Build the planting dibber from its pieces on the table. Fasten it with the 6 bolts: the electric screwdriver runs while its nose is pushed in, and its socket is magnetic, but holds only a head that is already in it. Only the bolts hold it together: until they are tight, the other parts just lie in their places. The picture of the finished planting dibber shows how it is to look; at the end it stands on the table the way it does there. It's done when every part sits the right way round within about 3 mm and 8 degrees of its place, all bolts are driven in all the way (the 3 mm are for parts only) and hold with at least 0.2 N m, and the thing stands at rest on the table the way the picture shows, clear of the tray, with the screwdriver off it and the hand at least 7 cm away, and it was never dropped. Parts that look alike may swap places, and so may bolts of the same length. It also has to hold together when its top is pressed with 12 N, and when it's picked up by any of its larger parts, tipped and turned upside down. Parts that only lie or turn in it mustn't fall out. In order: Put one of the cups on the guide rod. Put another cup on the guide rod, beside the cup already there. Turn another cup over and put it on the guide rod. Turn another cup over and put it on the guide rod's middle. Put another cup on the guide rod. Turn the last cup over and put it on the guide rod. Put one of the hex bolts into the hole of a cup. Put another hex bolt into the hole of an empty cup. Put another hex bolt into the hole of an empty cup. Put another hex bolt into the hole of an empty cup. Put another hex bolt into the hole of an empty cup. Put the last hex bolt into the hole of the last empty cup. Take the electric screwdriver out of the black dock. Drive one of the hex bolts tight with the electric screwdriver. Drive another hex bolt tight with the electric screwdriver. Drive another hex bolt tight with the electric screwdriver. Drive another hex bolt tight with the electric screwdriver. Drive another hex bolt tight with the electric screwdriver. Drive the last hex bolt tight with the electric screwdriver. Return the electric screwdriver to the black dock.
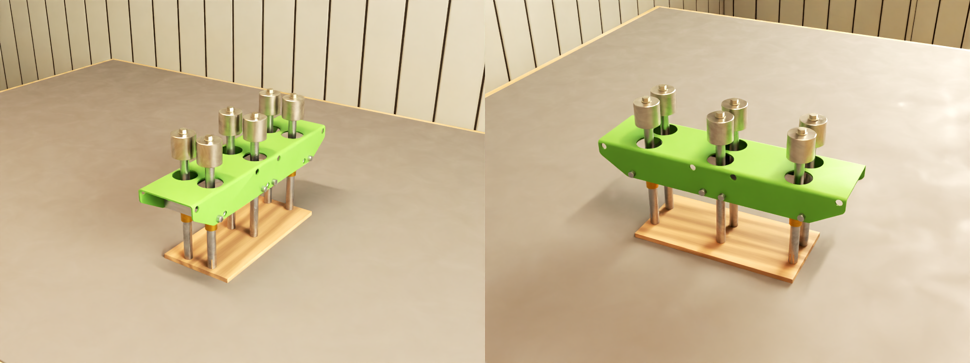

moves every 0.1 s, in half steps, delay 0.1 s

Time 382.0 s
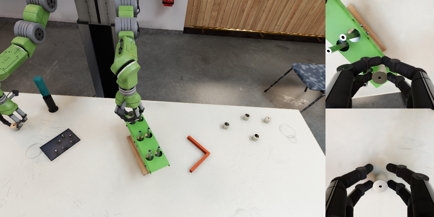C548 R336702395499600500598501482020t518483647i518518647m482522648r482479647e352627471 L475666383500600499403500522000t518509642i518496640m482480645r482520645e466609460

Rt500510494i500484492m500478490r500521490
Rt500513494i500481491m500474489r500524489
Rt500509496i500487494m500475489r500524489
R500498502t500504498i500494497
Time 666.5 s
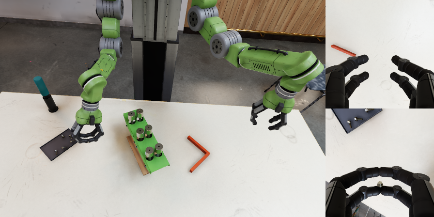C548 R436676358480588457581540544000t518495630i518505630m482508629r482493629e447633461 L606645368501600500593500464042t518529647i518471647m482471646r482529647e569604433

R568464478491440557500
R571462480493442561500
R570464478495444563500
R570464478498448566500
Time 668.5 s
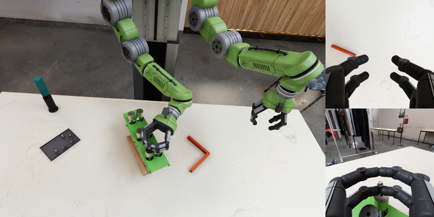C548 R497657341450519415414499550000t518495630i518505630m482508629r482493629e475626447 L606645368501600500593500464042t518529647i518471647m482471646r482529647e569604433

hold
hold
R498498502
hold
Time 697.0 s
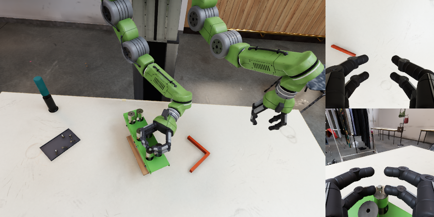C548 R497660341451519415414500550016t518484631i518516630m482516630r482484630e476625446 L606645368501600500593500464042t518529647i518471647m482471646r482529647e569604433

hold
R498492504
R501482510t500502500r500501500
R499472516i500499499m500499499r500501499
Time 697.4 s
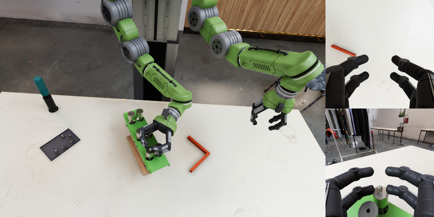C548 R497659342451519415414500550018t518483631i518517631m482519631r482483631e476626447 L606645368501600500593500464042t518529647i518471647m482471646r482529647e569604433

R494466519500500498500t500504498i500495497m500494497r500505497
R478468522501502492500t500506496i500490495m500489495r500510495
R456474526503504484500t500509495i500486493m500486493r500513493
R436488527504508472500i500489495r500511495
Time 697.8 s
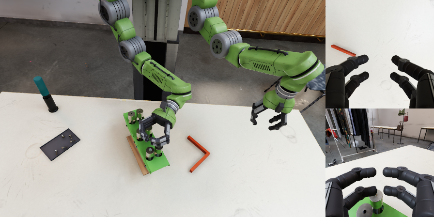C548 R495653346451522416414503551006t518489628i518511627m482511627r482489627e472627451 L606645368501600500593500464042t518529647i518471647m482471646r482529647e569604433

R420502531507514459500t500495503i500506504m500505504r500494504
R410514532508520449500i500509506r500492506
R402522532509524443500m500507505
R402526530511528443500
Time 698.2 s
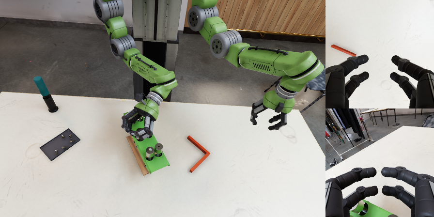C548 R478655352453542422424526560009t518487630i518512630m482512629r482488630e460631459 L606645368501600500593500464042t518529647i518471647m482471646r482529647e569604433

R404530530514532447500
R408532530514536449500
R408532532514540451500
R408532534516542452500
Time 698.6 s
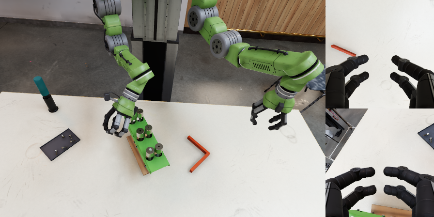C548 R458662359458567438456544578013t518485630i518514631m482514631r482486631e452632465 L606645368501600500593500464042t518529647i518471647m482471646r482529647e569604433

R407534536516544456500
R405534538519548460500
R405532540521550462500
R409532540521552464500
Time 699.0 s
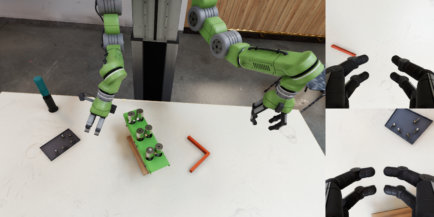C548 R438670367466586461499541591013t518485630i518514631m482514631r482486631e449632466 L606645368501600500593500464042t518529647i518471647m482471646r482529647e569604433

R411534538523554468500
R415540537526556474500
R415546537528558478500
R419552537529558482500
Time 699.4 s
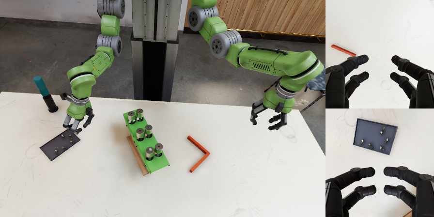C548 R420679376477597488543521588013t518485630i518514631m482514631r482486631e445630459 L606645368501600500593500464042t518529647i518471647m482471646r482529647e569604433

R425554534529556486500
R436556531527550490500
R448554526524542494500
R464556521518530497500
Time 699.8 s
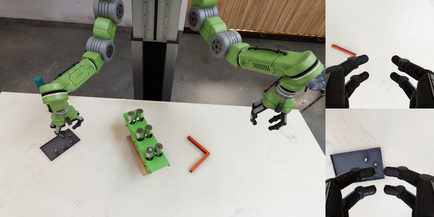C548 R406691383489598516575498566013t518485630i518514631m482514631r482486631e438628447 L606645368501600500593500464042t518529647i518471647m482471646r482529647e569604433

R477556512510518499500
R486550505504508502500
R494536500
R500522500
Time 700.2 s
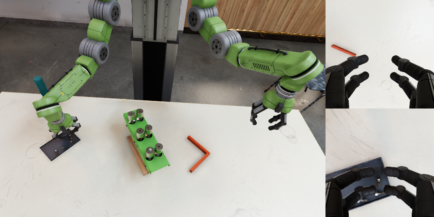C548 R401702385492597524583493556013t518485630i518514631m482514631r482486631e433626441 L606645368501600500593499464042t518529647i518471647m482471646r482529647e569604433

hold
R500500502
hold
hold
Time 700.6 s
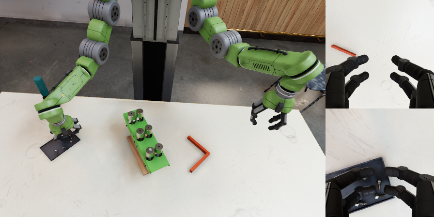C548 R401704385492597524583493556013t518485630i518514631m482514631r482486631e433626440 L606645368501600500593500464042t518529647i518471647m482471646r482529647e569604433

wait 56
R500500502
R500506502500500498500
R500514502
R500518502
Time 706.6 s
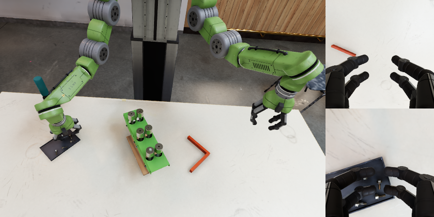C548 R401705385492597524582493556013t518485630i518514631m482514631r482486631e433626440 L606645368501600500593500464042t518529647i518471647m482471646r482529647e569604433

R502518504
R502512502
R500508502500500500500
R500506502
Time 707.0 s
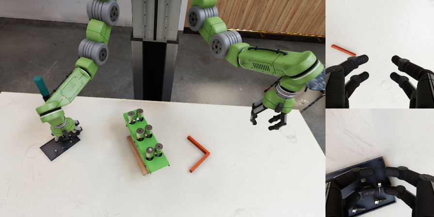C548 R401708385492597524582493556013t518485630i518514631m482514631r482487630e432626439 L606645368501600500593500464042t518529647i518471647m482471646r482529647e569604433

Rr500498501
Rr500498502
Rt500505501i500495500m500496500r500503502
Rt500505500m500495500
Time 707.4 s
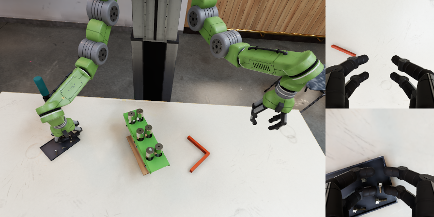C548 R401708384493597523583493556013t518485630i518514631m482514630r482487629e432626439 L606645368501600500593500464042t518529647i518471647m482471646r482529647e569604433

Rt500505500i500495500r500503502
Rt500504500i500495500m500495500r500504501
Rt500504500i500495500m500495500
Rt500504500i500495500m500495500r500504501
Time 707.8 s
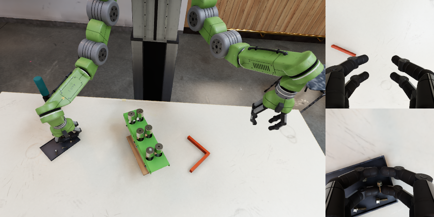C548 R401708384493597523583493556000t518492631i518508631m482509630r482492629e432626439 L606645368501600500593500464042t518529647i518471647m482471646r482529647e569604433

Rt500499499i500499499m500499499r500500501
Rt500501498i500495496m500495497r500504498
Rt500502498
Rm500495497
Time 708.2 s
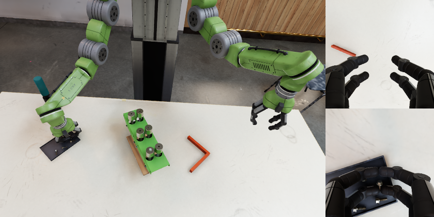C548 R401708384493597523582493556000t518492630i518505630m482508630r482492629e432626439 L606645368501600500593500464042t518529647i518471647m482471646r482529647e569604433

Rr500504498
Rt500503498i500495497m500494497r500505498
Rm500493497r500506498
Ri500494497m500493497r500507497
R500504506t500504498i500493496m500492496
Rt500504497m500492495r500508495
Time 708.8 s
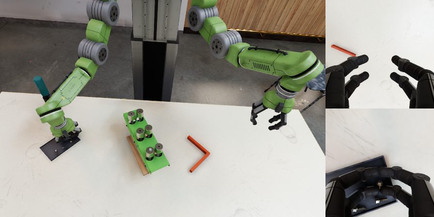C548 R401708384493597523582493556000t518493630i518505630m482507630r482492629e432626439 L606645368501600500593500464042t518529647i518471647m482471646r482529647e569604433

Rt500505497i500492495m500491495r500509495
Ri500491495m500490495r500510495
Rt500506497i500491494m500489494r500511495
Rt500506496i500490493m500489493r500511494
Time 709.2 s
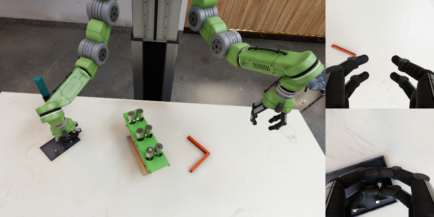C548 R401708384493597523582493556000t518493629i518505629m482507630r482492629e432626439 L606645368501600500593500464042t518529647i518471647m482471646r482529647e569604433

Rt500507496i500489493m500488493r500512493
Rt500507495i500489492m500487492r500513492
hold
hold
Rr500513493
Rt500507496
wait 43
R500502506
R500492506
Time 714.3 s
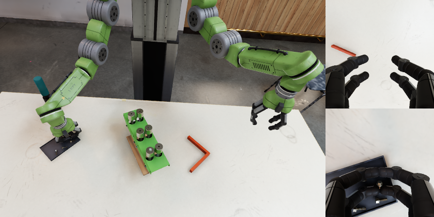C548 R401708384493597523582493556000t518494629i518504629m482507630r482492629e432626439 L606645368501600500593500464042t518529647i518471647m482471646r482529647e569604433

R500480506
R502464502r500513492
R506450500500498500500
R512442497496490504500
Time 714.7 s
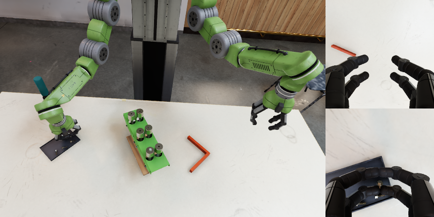C548 R402703385492597524582493556000t518494629i518504629m482507630r482492630e433627440 L606645368501600500593500464042t518529647i518471647m482471646r482529647e569604433

R520436494491480509500
R533434489487470513500
R543434484483462517500
R557438481482454524500
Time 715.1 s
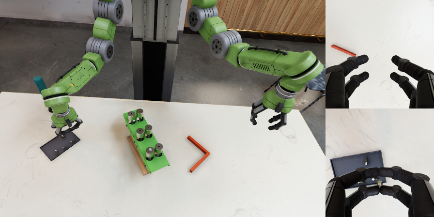C548 R407690382482597513572504569000t518494629i518504629m482507630r482492630e438628447 L606645368501600500593500464042t518529647i518471647m482471646r482529647e569604433

R569440480482448528500
R579442479485448531500
R585444479487448535500
R589446479489450539500
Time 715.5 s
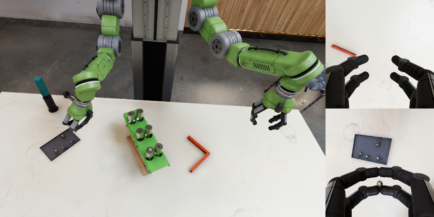C548 R421677377461591491539526588000t518494629i518504629m482507630r482492630e446630458 L606645368501600500593500464042t518529647i518471647m482471646r482529647e569604433

R591446478491452541500
R591450478496454543500
R590454476496456547500
R593456478498460548500
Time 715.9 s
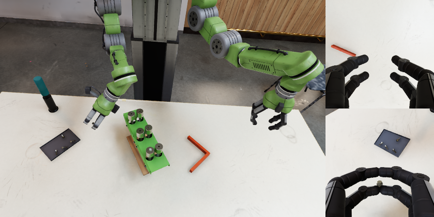C548 R440665372441575470497536593000t518494629i518504629m482507630r482492630e451630462 L606645368501600500593500464042t518529647i518471647m482471646r482529647e569604433

R595458480500464550500e536500479
R597460484502466550500
R596464490504470552500
R594468490504474552500
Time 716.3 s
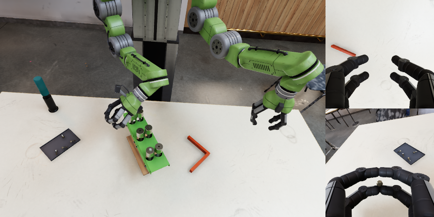C548 R460656367428551453461527588000t518494629i518504629m482507630r482492630e458629459 L606645368501600500593500464042t518529647i518471647m482471646r482529647e569604433

R592476490504478552500
R584486495504482546500
R572498498505488536500
R556514499504492524500
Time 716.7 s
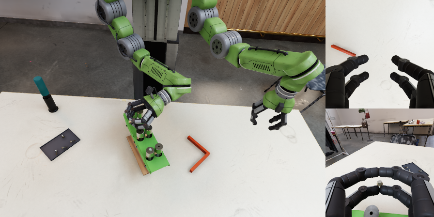C548 R479651365422525443442506582000t518494629i518504629m482507630r482492630e470626453 L606645368501600500593500464042t518529647i518471647m482471646r482529647e569604433

R540524499501496512500
R518528501500498504500
R502524500
R494514500
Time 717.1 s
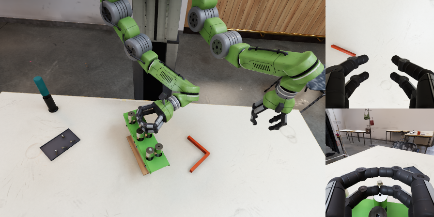C548 R486656364421518441440499580000t518494629i518504629m482507630r482492630e479623449 L606645368501600500593500464042t518529647i518471647m482471646r482529647e569604433

hold
hold
hold
hold
hold
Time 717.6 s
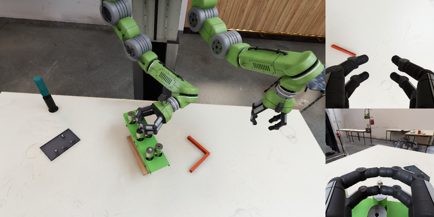C548 R486657364421519441440499580000t518494629i518504629m482507630r482492630e479623448 L606645368501600500593500464042t518529647i518471647m482471646r482529647e569604433

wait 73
R498500502
R498502500
R496504500
R496506502
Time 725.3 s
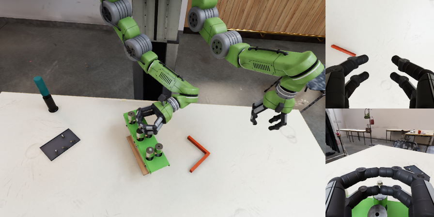C548 R486657364421519441440500580000t518494629i518504629m482507630r482492630e479623448 L606645368501600500593500464042t518529647i518471647m482471646r482529647e569604433

R496506502
R498504502
R496504500
hold
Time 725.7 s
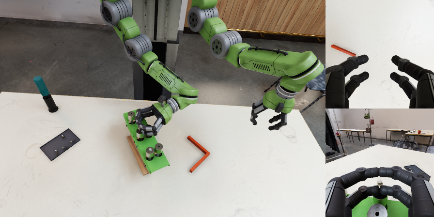C548 R486659364421519441440500580000t518494629i518504629m482507630r482492630e479623448 L606645368501600500593500464042t518529647i518471647m482471646r482529647e569604433

R496502502
R498502502
R500500502
R500498504
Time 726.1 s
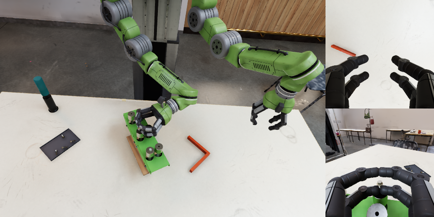C548 R485660364421519441440500580000t518494629i518504629m482507630r482492630e479623448 L606645368501600500593500464042t518529647i518471647m482471646r482529647e569604433

hold
hold
R496500502
R496498500
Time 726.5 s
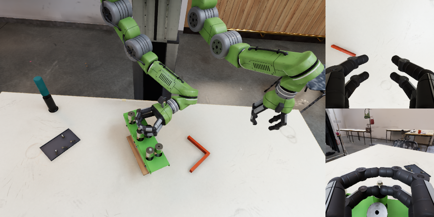C548 R486660364421519441440500580000t518494629i518504629m482507630r482492630e479623448 L606645368501600500593500464042t518529647i518471647m482471646r482529647e569604433

hold
R498500502
R498502504
hold
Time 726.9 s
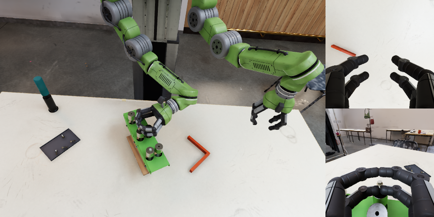C548 R485660364421519441440500580000t518494629i518504629m482507630r482492630e479623448 L606645368501600500593500464042t518529647i518471647m482471646r482529647e569604433

R496500504
hold
hold
hold
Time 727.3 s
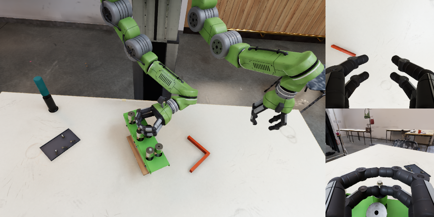C548 R485660364421519441440500580000t518494629i518504629m482507630r482492630e479624448 L606645368501600500593500464042t518529647i518471647m482471646r482529647e569604433

hold
hold
hold
hold
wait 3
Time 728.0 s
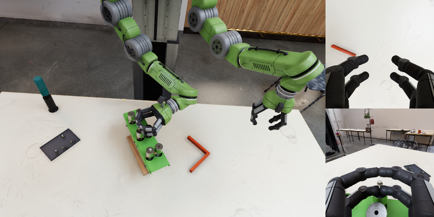C548 R485660364421519441440500580000t518494629i518504629m482507630r482492630e479624448 L606645368501600500593500464042t518529647i518471647m482471646r482529647e569604433

hold
hold
hold
hold
hold
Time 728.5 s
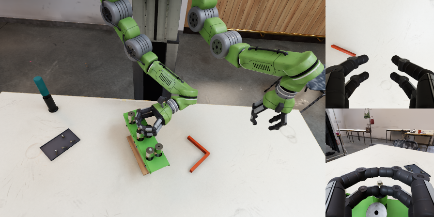C548 R485660364421519441440500580000t518494629i518504629m482507630r482492630e479624448 L606645368501600500593500464042t518529647i518471647m482471646r482529647e569604433

hold
hold
hold
hold
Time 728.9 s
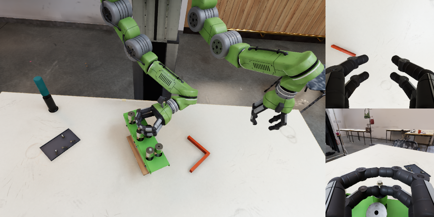C548 R485660364421519441440500580000t518494629i518504629m482507630r482492630e479624448 L606645368501600500593500464042t518529647i518471647m482471646r482529647e569604433

hold
hold
hold
hold
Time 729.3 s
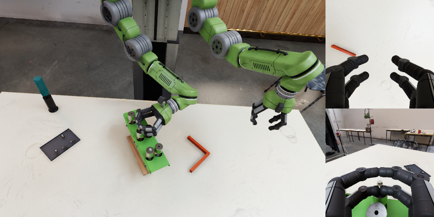C548 R485660364421519441440500580000t518494629i518504629m482507630r482492630e479624448 L606645368501600500593500464042t518529647i518471647m482471646r482529647e569604433

hold
hold
hold
hold
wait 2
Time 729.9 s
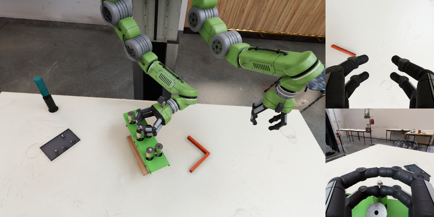C548 R485660364421519441440500580000t518494629i518504629m482507630r482492630e479624448 L606645368501600500593500464042t518529647i518471647m482471646r482529647e569604433

hold
hold
hold
hold
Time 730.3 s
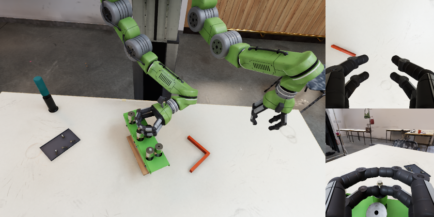C548 R485660364421519441440500580000t518494629i518504629m482507630r482492630e479624448 L606645368501600500593500464042t518529647i518471647m482471646r482529647e569604433

hold
hold
hold
hold
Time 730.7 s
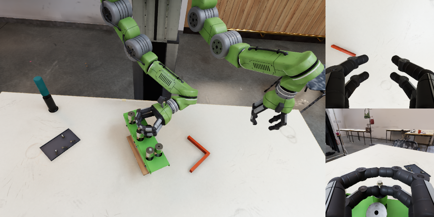C548 R485660364421519441440500580000t518494629i518504629m482507630r482492630e479624448 L606645368501600500593500464042t518529647i518471647m482471646r482529647e569604433

hold
hold
hold
hold
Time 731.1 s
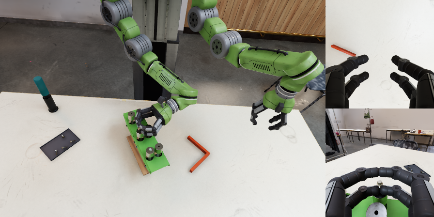C548 R485660364421519441440500580000t518494629i518504629m482507630r482492630e479624448 L606645368501600500593500464042t518529647i518471647m482471646r482529647e569604433

hold
hold
hold
hold
hold
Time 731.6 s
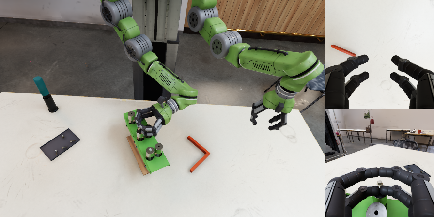C548 R485660364421519441440500580000t518494629i518504629m482507630r482492630e479624448 L606645368501600500593500464042t518529647i518471647m482471646r482529647e569604433

hold
hold
hold
hold
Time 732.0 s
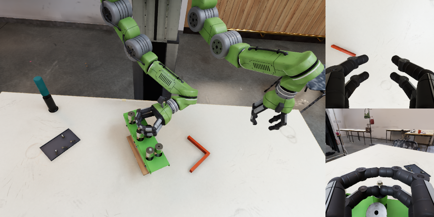C548 R485660364421519441440500580000t518494629i518504629m482507630r482492630e479624448 L606645368501600500593500464042t518529647i518471647m482471646r482529647e569604433

hold
hold
hold
hold
hold
